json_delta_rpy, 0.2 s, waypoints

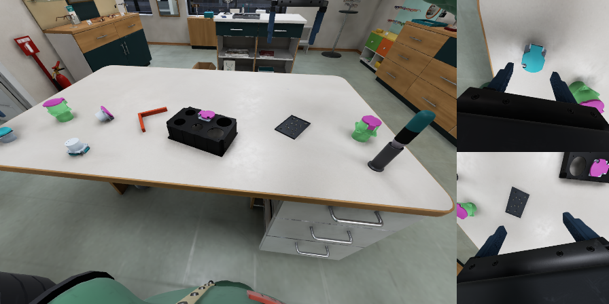R 739 -100 334, 0 -1 -100, 0 100 -1, 110. L 541 941 98, 0 0 -100, 99 -16 0, 72. Base. Camera 139 14 454, 69 8 -72, 12 -99 0

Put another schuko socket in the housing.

{"right": {"position": {"x": -0.1, "y": -0.1, "z": 0.0}}, "left": {"position": {"x": -1.1, "y": 6.9, "z": -19.1}, "rotation": {"roll": 0.4, "pitch": 0.1, "yaw": 0.2}}}
